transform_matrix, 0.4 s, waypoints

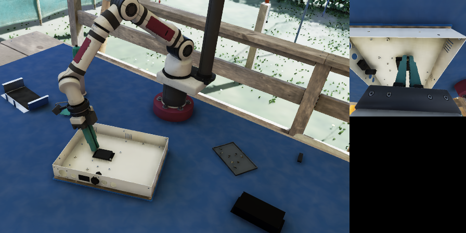R 398 -64 33, -9 27 -96, -96 -28 1, 6. Camera 969 546 768, -71 -39 -58, -54 84 9
matrix: 0.269 -0.959 -0.087 0.398 -0.921 -0.283 0.269 -0.064 -0.283 0.008 -0.959 0.033; gripper: 0.006

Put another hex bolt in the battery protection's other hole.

matrix: 0.269 -0.959 -0.087 0.398 -0.921 -0.283 0.269 -0.064 -0.283 0.008 -0.959 0.029; gripper: 0.000
